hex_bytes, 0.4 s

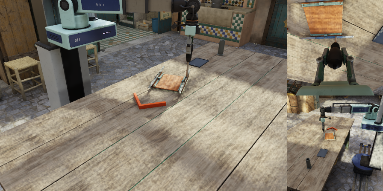R 245 417 1227, 0 100 -2, 33 2 94, 37. Base. Camera 610, 0 50 87, 100 0 0

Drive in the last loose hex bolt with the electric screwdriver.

802800812800800800FFD800800800
